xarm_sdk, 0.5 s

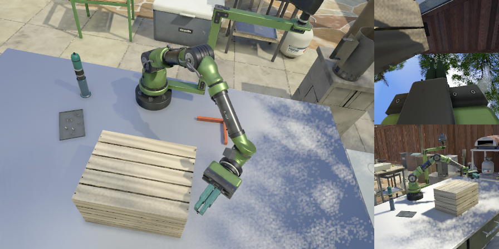R 582 248 231, 86 -50 -10, 50 87 0, 6. Camera 820 168 840, -64 1 -77, -13 98 12
arm.set_servo_cartesian([581.9, 247.8, 231.4, 178.7, 84.1, 148.7])
arm.set_gripper_position(53)

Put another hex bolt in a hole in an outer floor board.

arm.set_servo_cartesian([568.7, 223.3, 218.3, 178.7, 84.1, 148.6])
arm.set_gripper_position(0)
